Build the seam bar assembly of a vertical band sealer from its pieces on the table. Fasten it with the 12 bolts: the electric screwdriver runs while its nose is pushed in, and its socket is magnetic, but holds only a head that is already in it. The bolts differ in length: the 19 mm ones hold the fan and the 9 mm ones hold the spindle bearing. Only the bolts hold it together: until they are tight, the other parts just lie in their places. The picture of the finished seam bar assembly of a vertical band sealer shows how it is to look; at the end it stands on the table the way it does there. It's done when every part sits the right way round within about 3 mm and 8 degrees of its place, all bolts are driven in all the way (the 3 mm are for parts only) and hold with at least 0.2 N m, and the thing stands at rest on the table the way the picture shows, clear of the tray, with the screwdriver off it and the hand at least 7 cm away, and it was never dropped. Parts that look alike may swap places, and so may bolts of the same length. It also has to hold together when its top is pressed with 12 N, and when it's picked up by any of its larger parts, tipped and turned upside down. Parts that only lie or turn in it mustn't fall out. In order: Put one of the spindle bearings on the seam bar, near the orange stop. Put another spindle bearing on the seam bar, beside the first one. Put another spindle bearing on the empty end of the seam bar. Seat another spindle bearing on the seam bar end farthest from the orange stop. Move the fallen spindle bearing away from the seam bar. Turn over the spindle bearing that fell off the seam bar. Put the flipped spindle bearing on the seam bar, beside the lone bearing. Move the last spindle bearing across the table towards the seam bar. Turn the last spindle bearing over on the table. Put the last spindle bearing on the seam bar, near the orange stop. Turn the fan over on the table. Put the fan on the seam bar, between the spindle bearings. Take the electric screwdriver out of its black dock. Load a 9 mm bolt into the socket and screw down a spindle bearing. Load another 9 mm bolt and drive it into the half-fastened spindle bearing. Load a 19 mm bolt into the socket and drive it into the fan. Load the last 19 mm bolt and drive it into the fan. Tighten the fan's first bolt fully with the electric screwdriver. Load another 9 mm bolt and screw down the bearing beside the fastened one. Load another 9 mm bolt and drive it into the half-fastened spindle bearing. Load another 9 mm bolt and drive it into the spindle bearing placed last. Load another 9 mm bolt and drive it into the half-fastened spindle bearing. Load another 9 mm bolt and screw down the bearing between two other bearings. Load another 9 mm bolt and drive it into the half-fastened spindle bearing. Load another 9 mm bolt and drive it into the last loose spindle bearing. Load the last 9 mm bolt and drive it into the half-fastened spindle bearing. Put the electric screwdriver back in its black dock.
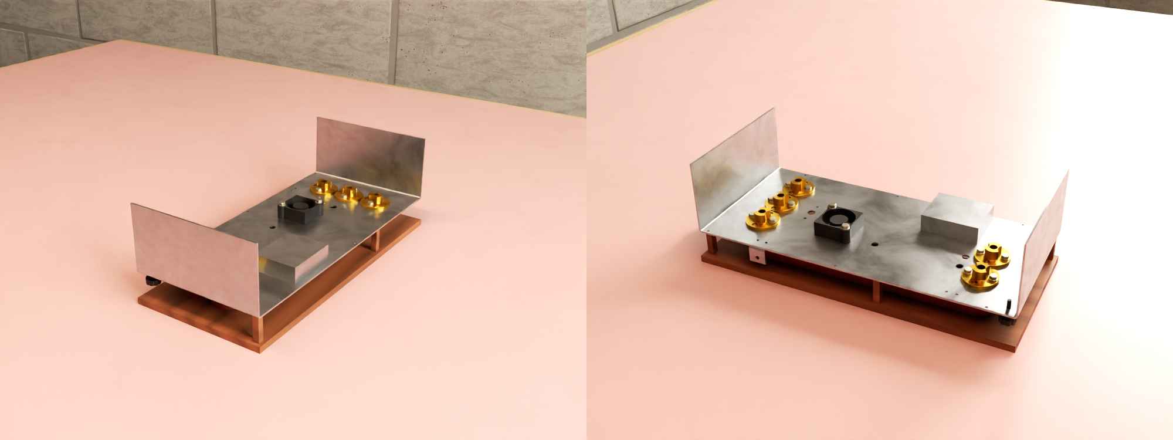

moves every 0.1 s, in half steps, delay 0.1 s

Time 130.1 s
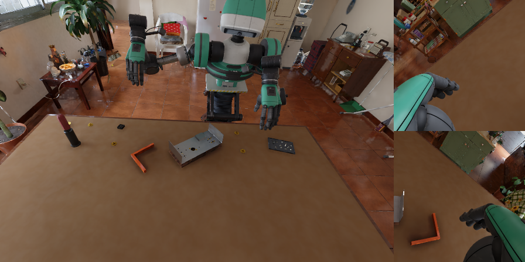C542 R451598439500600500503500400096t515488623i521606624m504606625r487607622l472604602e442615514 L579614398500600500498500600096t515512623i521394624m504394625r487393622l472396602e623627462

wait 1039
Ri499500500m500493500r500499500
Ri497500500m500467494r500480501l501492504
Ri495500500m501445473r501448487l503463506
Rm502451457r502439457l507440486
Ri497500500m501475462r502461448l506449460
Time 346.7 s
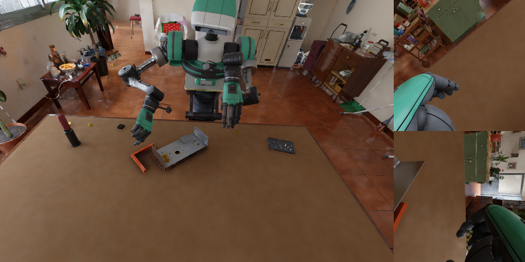C542 R444648389435571473539500408023t515521624i515573625m507544574r490540566l479539560e417624491 L539614397499600500498500600096t515512623i521394624m504394625r487393622l472396602e585627461

B500435499
B500433499
B500433499
B500432499
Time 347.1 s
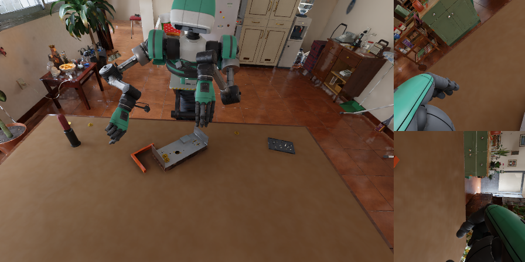C542 R417648389435571473538500408023t515521624i515573625m507544574r490540566l479539560e391624490 L512614396499600500498500600096t515512623i521394624m504394625r487393622l472396602e559627460

B500433499
B500434500
B500437500
B500439499
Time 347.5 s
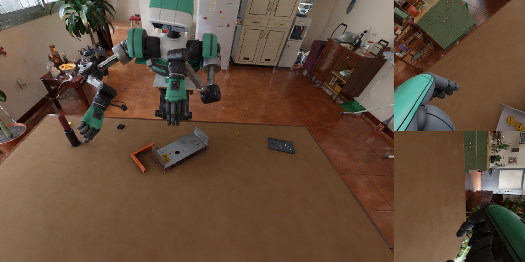C542 R390648389435571473538500408023t515521624i515573625m507544574r490540566l479539560e364624490 L485614396500600500498500600096t515512623i521394624m504394625r487393622l472396602e532627460

B500442499
B500445499
B500450500
B500454500
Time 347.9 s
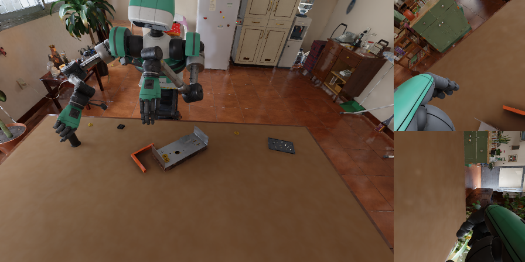C542 R367648388435571473538500408023t515521624i515573625m507544574r490540566l479539560e340624490 L461614395500600500499500600096t515512623i521394624m504394625r487393622l472396602e508627459

B500459500
B500464499
B500471499
R503498499 B500477500
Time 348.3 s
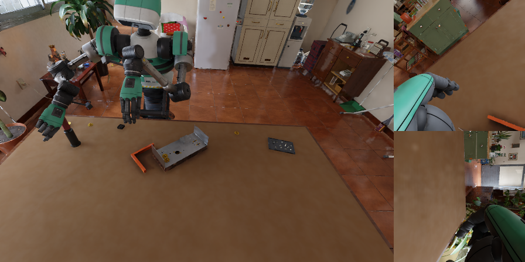C542 R350648388435571473538500407023t515521624i515573625m507544574r490540566l479539560e323624490 L445614395500600500499500600096t515512623i521394624m504394625r487393622l472396602e491627459

B500483500
B500489500
hold
hold
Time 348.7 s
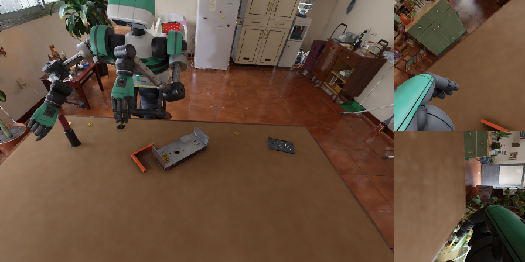C542 R344648388435571473538500407023t515521624i515573625m507544574r490540566l479539560e316624489 L439614395500600500499500600096t515512623i521394624m504394625r487393622l472396602e484627459

hold
hold
hold
hold
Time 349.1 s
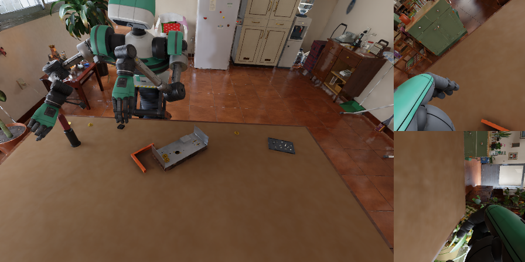C542 R345648388435571473538500407023t515521624i515573625m507544574r490540566l479539560e315624489 L440614395499600500499500600096t515512623i521394624m504394625r487393622l472396602e483627459

hold
hold
hold
hold
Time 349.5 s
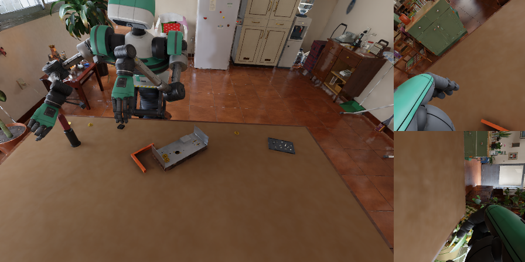C542 R345648388435571473538500407023t515521624i515573625m507544574r490540566l479539560e315624489 L440614395499600500499500600096t515512623i521394624m504394625r487393622l472396602e483627459

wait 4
Li499500500m500504500
Li498500500m500524497r500516501l500505502
Li496500500m501550480r500543492l502529507
Li495500500m502553457r502561465l506557491
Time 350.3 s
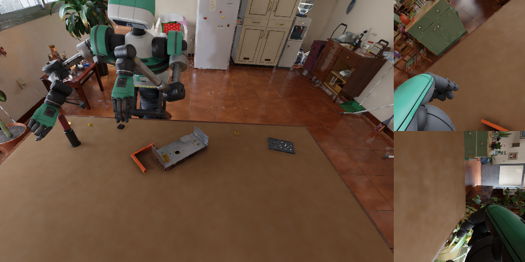C542 R345648388435571473538500407023t515521624i515573625m507544574r490540566l479539560e315624489 L440614395500600500499500600094t515512623i520394624m504412624r487405623l472400604e483627459

Lm502531458r503545448l507557463
Lm501511476l504530455
Ll500506469
Lm500501495l500498489
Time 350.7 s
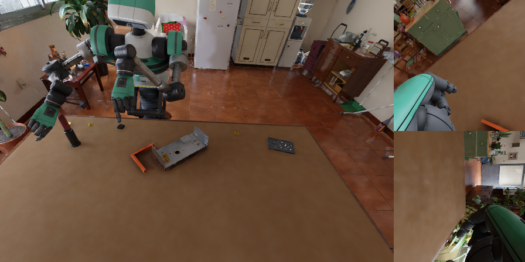C542 R345648388435571473538500407023t515521624i515573625m507544574r490540566l479539560e315624489 L440614395500600500499500600071t515512623i515396624m506456579r490460571l478462567e483627459

Lr500500496l501499496
hold
Lr500500498
Lr500500499
hold
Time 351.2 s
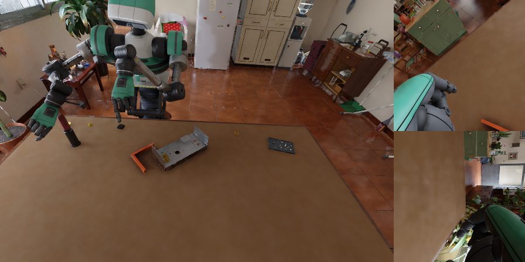C542 R345648388435571473538500407023t515521624i515573625m507544574r490540566l479539560e315624489 L440614395500600500499500600071t515512623i515396624m506456575r490460566l479461560e483627459

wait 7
Li500501500
L507506500493506503500t500494501i500506501e520512506
L517516499486518507500t500489502i500510501e553530518
L528526502480526513500t500488501i500508500e577542529
L532528502477530513500t500488500i500505499
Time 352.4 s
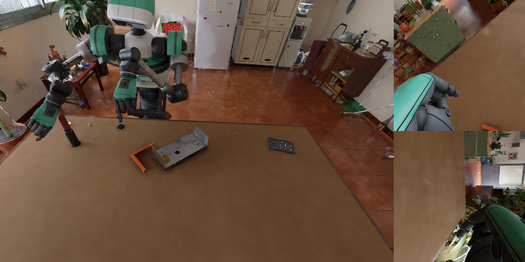C542 R344648388435571473538500407023t515521624i515573625m507544574r490540566l479539560e315624489 L441616395496600494506506600057t515504625i515407627m506456575r490460566l479461560e488629460

L531528501477530513500t500490500i500507499
L526528500477528513500t500489500i500509500
L525530502475528512500t500489500i500510500e556546556
L526530500475528509500t500490500i500511500
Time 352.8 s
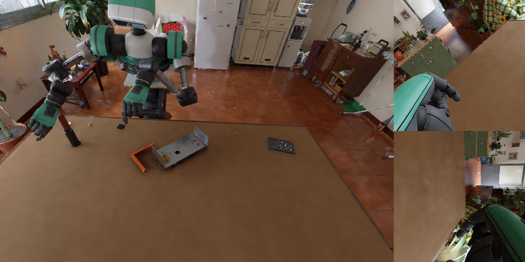C542 R345648388435571473538500407023t515521624i515573625m507544574r490540566l479539560e315624489 L446621394486597481523521595041t515492625i515415626m506456575r490460566l479461560e501639469

L529530500474528507500t500491500i500511500
L532532499472528506500t500491500i500513500
L532532499472528503500t500491500i500507500
L529532500472526503500i500504499
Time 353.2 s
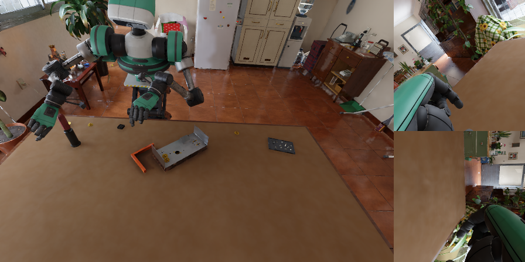C542 R345648388435571473538500407023t515521624i515573625m507544574r490540566l479539560e315624489 L452628394475591466541542581019t515478625i515431626m506456574r490460566l479461560e511647481

L527534499471526500500t500491498i501512497m500500499r500499499l500500499
L526538498472526498500t501481494i503523493m500500497r500500497l500500497
L527538496472526496500t502475491i504527490m500500497
L528538497470526495500t502484494i503514494m500500497r500500497l501500497
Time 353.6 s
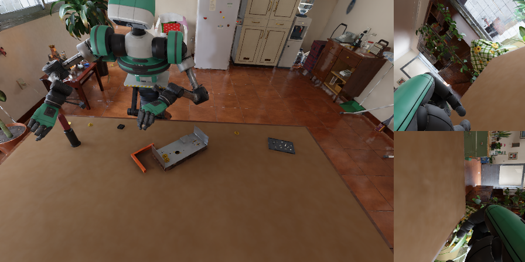C542 R345648388435571473538500407023t515521624i515573625m507544574r490540566l479539560e315624489 L457635393469583454555556563000t516462621i518450621m506456572r490460564l479461558e519650493

L530538498471526493500t499510504i497485505m500500502r500500502l500500502
L527536499472526491500i496485505m500500503r500500502l500500502
L526536500474526488500t499509503i497487503
L524536499474526485500i498496500r500500501l500500501
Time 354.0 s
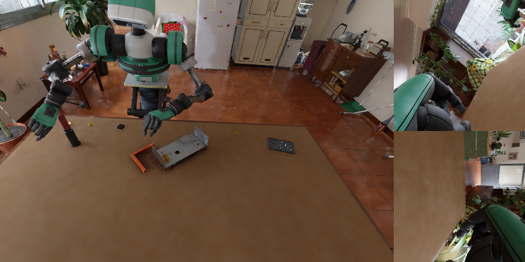C542 R345648388435571473538500407023t515521624i515573625m507544574r490540566l479539560e315624489 L463642392464574444567563540007t515469624i516438626m506456574r490460565l479461558e526649500

L524536497475526483500
L525534495475526483500
L525534495476526482500
L524536497477526480500
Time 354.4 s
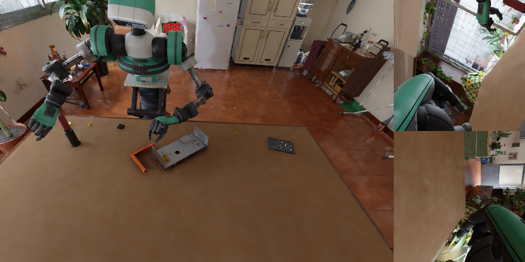C542 R345648388435571473538500407023t515521624i515573625m507544574r490540566l479539560e315624489 L468649391461568438579559516009t515470625i515436625m506456574r490460566l479461559e527649501

L522532496478526478500
L521532497481526478500
L521532497482526476500
L521534497483526475500
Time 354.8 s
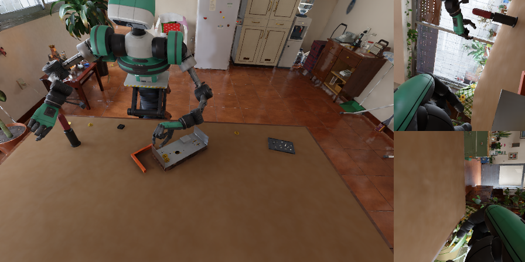C542 R345648388435571473538500407023t515521624i515573625m507544574r490540566l479539560e315624489 L471654391460565435587549496009t515470625i515436625m506456574r490460566l479461559e525649499

L523532498484526473500
L520528499489526473500
L518526498492526473500
L518528498493526471500
